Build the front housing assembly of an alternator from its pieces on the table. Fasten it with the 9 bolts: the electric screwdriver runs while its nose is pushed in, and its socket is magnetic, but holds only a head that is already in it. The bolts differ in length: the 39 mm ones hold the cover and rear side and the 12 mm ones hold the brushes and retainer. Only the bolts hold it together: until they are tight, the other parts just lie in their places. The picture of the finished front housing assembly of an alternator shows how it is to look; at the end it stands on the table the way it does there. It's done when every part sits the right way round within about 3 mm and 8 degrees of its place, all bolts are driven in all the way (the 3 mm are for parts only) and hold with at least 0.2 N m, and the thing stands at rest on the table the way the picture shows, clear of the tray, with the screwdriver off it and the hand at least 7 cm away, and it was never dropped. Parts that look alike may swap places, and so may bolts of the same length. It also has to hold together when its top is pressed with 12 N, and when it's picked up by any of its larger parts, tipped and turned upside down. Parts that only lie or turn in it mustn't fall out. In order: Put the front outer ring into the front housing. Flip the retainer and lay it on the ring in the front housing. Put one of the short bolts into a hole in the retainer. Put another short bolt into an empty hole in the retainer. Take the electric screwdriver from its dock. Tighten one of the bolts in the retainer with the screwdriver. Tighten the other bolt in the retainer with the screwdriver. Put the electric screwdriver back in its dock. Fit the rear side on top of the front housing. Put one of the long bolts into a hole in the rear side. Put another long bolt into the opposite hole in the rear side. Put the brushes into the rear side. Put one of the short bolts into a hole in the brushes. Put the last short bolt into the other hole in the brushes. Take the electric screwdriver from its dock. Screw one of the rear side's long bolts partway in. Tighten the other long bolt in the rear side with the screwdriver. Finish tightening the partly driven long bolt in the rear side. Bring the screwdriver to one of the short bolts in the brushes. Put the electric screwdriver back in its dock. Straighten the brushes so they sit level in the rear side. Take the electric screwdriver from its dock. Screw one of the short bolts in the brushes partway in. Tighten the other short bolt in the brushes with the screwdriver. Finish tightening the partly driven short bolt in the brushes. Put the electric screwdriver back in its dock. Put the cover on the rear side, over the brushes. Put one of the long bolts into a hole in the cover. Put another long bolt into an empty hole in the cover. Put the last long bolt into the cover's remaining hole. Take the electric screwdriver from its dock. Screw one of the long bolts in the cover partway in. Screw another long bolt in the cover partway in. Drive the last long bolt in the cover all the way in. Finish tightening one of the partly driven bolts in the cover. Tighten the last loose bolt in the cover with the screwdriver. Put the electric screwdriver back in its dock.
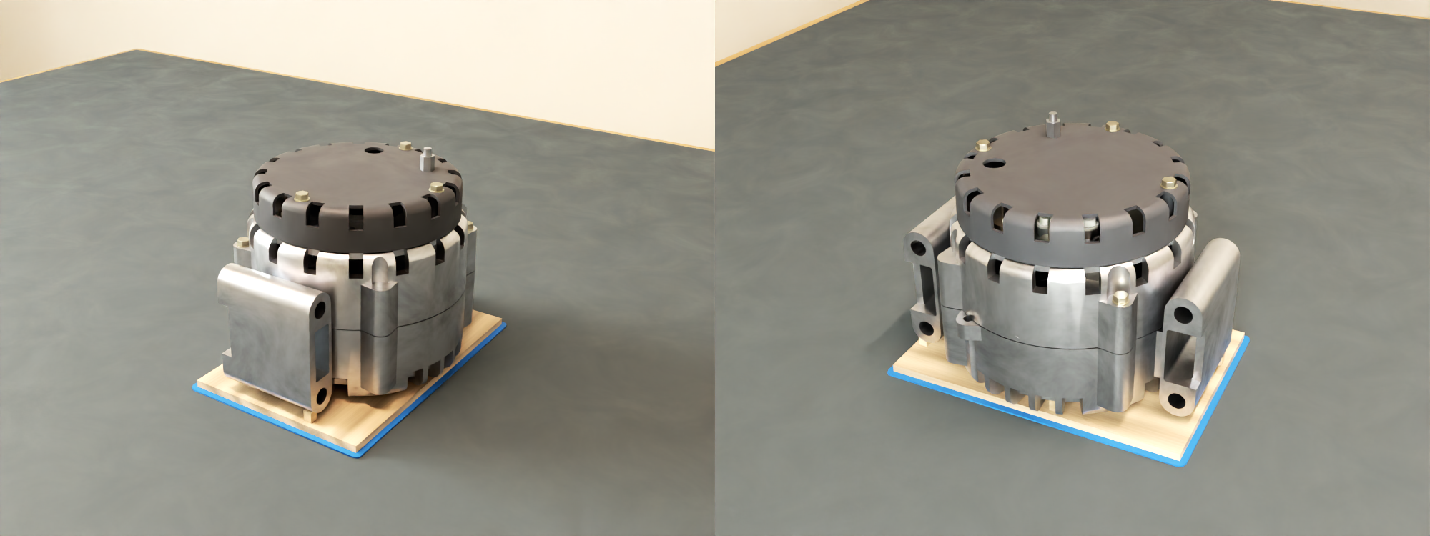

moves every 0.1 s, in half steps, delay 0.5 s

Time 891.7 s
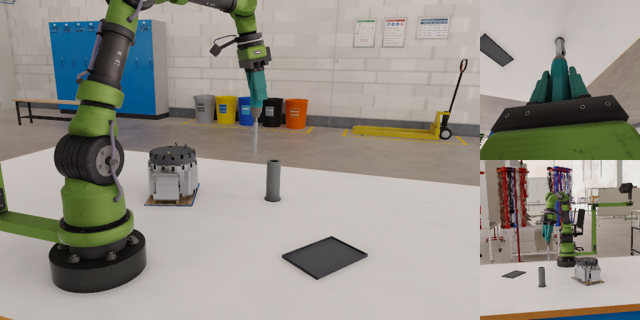C516 R513525494521598506472500596036e450470431

R400490469498498502500
R400490469500496500500
R404490470
R413492470500498502500
R430494476
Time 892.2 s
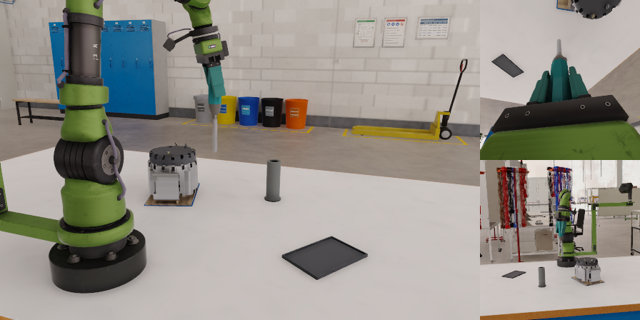C516 R486523485521598507469499595036e439466411

R450494485
R471496491
R488496497500498500500
hold
hold
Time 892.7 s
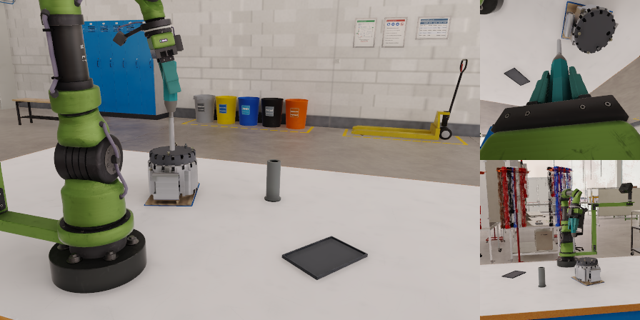C516 R460520476520598508467500594036e435466395

hold
hold
hold
hold
hold
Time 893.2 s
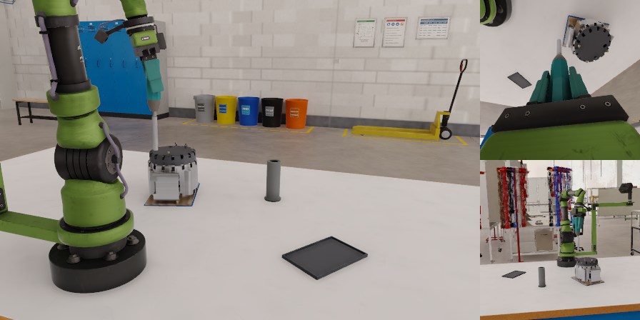C516 R453520474520598508466500594036e434467392

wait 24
R501500506
R501500521498500500500
R499500539
R500502553498500500500
R499504557498500500500
R499506547
R499508531500500500500
hold
hold
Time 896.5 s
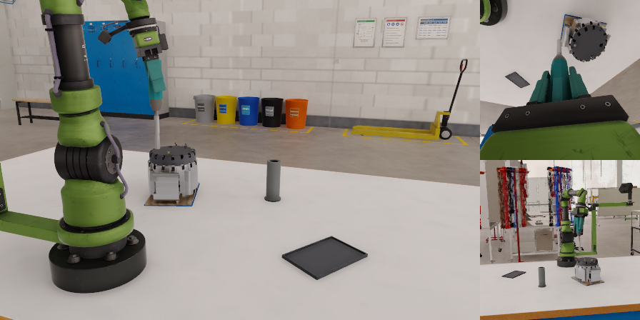C516 R453520480520598506466501594036e435466397

hold
R500498500
hold
hold
hold
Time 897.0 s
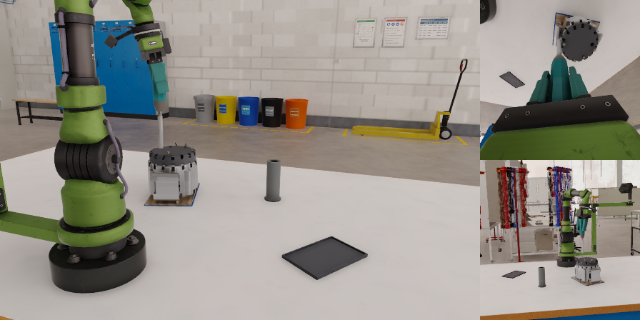C516 R453522489520598505466502594036e436465408

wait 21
R506500510
R514502522
R517504524
R516506520
R510508510
R503510505
hold
R498502500
hold
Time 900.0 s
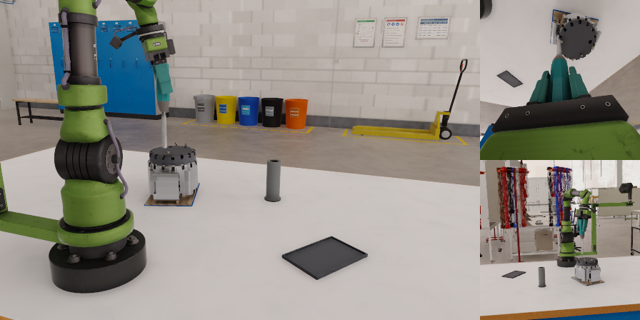C516 R455522492520598505466502594036e437466412

hold
hold
hold
R500500498
R500502498
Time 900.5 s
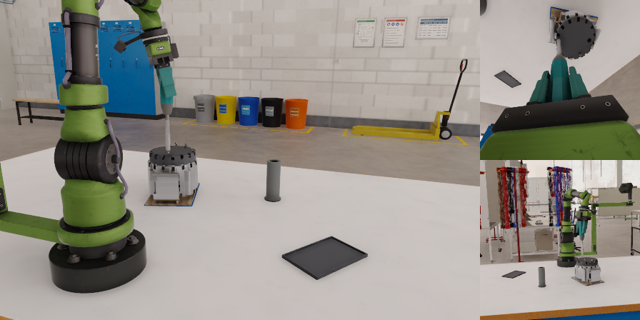C516 R456524494520598505466502594036e437466413

R502502500
R502502500
R500504500
R500504500
R500506500
R500508498
R500508498
